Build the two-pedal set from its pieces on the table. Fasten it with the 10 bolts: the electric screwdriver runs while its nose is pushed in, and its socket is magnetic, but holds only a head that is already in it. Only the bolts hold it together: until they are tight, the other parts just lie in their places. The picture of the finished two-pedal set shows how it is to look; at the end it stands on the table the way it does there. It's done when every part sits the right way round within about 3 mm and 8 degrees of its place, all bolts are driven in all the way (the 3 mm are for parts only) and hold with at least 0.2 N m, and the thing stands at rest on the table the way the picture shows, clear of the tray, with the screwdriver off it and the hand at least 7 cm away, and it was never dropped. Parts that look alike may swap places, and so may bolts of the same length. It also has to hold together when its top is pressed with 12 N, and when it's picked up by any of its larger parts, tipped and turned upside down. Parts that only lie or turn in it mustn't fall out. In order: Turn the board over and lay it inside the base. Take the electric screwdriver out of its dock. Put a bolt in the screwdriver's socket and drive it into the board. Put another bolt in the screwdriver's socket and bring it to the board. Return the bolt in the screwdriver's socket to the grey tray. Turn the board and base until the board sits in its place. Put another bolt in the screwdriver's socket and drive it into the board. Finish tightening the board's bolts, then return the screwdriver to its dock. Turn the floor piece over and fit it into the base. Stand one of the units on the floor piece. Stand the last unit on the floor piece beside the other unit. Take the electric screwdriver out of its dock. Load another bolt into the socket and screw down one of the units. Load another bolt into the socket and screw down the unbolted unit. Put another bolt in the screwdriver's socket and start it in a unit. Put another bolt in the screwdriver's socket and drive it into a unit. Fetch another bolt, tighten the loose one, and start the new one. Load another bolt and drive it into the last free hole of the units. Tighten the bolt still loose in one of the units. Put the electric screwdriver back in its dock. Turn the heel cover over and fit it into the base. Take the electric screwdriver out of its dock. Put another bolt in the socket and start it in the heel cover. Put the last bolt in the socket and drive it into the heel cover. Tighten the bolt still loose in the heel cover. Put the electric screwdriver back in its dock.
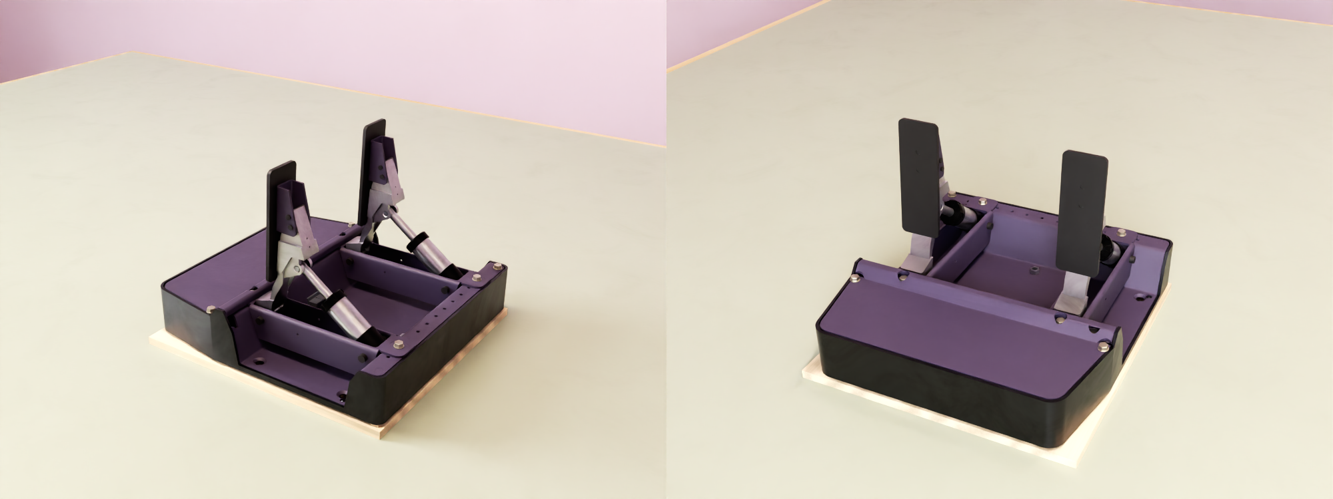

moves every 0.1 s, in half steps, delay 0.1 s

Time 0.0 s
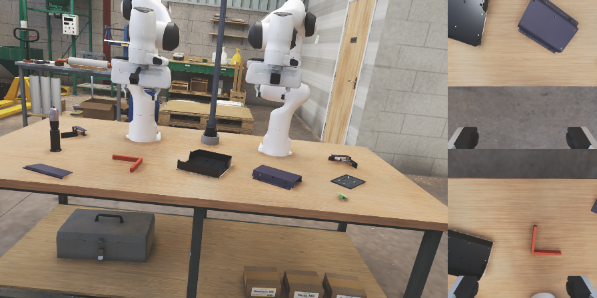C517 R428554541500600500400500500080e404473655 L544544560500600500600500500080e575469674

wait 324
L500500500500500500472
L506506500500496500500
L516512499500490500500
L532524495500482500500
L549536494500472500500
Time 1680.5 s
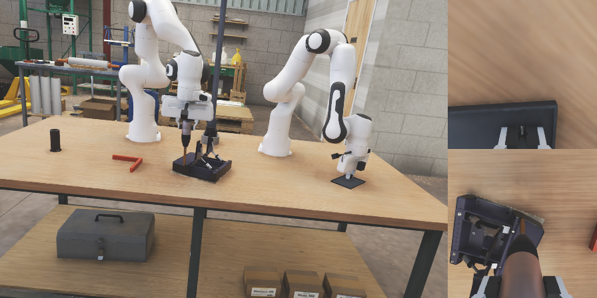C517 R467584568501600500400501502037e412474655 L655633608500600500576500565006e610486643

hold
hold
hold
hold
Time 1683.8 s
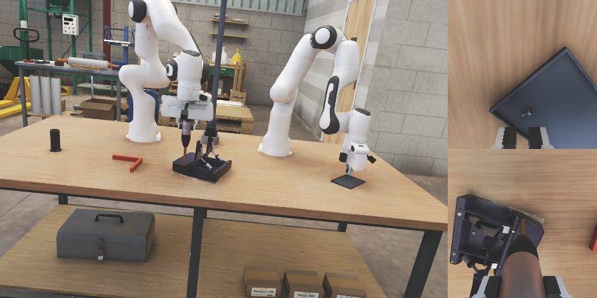C517 R467584568501600500400501502037e412474655 L653628610500600500496500400011e618482659

L498500501499564503500
L499498503500564500497
L499498503500562500500
L499498503500556500500
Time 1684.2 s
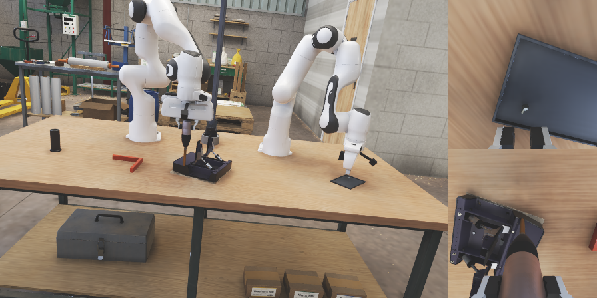C517 R467584568501600500400501502037e412474655 L653627611500600500449500414009e620483662

L498500501500544500500
L500500500500530500500
L500500500501518502500
hold
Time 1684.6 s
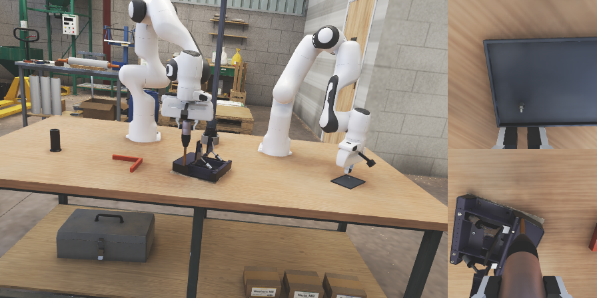C517 R467584568501600500400501502037e412474655 L653627611500600500425500434009e621483664

hold
hold
hold
hold
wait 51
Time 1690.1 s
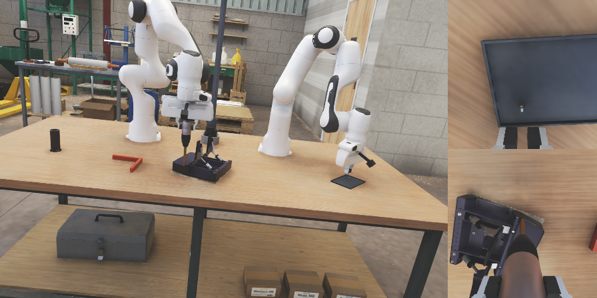C517 R467584568501600500400501502037e412474655 L653627611499600501424500434009e621483664

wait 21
L500502500
L500504500499498498500
L500508500
L500512500499496498500
L500514500498494501500
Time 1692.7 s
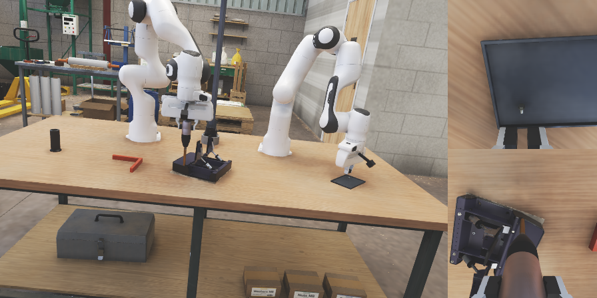C517 R467584568501600500400501502037e412474655 L653628611500600500425500434009e622483664

L499514498498496501500
L500512500
L500510500
L502508499
